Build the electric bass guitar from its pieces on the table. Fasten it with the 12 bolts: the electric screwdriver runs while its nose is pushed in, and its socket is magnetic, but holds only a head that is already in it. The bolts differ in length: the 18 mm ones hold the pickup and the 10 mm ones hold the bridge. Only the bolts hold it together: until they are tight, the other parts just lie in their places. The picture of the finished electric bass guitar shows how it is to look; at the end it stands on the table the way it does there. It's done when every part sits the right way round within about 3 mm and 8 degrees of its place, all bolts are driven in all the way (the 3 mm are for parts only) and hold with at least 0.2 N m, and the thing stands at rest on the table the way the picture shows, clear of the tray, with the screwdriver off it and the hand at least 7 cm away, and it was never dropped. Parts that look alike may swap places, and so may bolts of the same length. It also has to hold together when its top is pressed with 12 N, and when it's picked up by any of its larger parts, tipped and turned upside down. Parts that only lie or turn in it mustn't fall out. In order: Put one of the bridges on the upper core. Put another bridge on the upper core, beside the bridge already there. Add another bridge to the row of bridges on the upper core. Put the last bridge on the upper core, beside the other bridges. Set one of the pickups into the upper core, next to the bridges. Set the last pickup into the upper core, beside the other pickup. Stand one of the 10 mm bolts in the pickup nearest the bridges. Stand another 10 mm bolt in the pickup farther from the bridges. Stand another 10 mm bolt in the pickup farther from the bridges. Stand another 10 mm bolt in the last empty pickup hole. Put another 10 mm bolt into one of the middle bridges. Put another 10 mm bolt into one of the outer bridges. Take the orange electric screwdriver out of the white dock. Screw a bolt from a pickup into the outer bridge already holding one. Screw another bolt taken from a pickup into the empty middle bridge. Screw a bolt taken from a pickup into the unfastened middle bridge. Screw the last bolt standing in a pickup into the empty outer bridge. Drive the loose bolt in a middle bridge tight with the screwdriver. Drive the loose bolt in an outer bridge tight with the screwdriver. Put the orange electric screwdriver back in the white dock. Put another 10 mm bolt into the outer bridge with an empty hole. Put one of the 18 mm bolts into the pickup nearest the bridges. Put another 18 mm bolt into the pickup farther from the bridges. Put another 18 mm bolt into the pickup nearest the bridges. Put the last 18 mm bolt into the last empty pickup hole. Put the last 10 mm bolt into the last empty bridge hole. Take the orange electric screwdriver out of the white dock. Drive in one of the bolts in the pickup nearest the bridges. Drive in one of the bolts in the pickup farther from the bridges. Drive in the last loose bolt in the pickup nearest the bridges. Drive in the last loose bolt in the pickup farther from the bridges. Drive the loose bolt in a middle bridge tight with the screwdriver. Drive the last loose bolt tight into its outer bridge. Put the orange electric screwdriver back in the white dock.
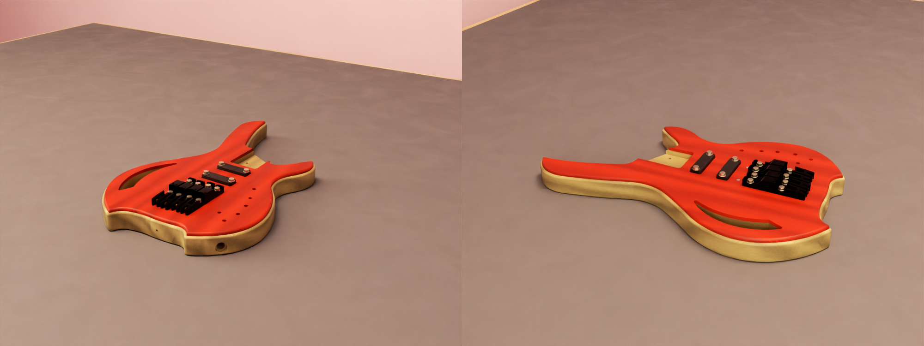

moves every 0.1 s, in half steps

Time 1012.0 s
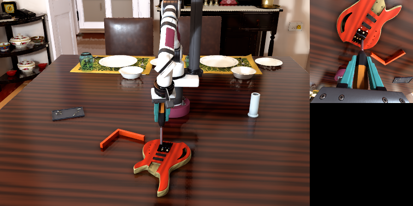C525 R501644518496594533401499489028

hold
hold
hold
hold
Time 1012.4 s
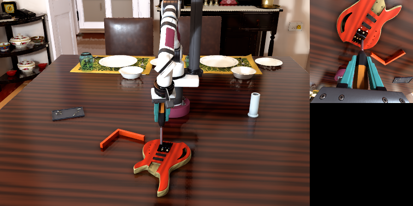C525 R501644518496594533401499489028

hold
hold
hold
hold
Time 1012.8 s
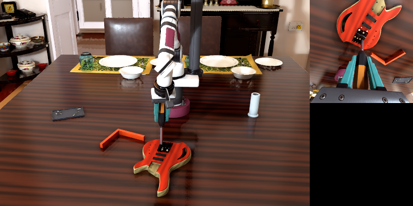C525 R501644518496594533401499489028

hold
hold
hold
hold
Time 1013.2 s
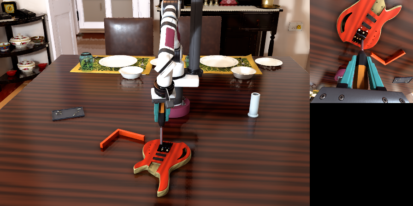C525 R501644518496594533401499489028

hold
hold
hold
hold
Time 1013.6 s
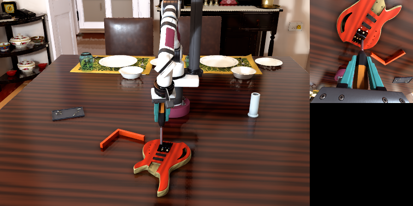C525 R501644518496594533401499489028

hold
R500504502
R500500502
R500498500500496500500
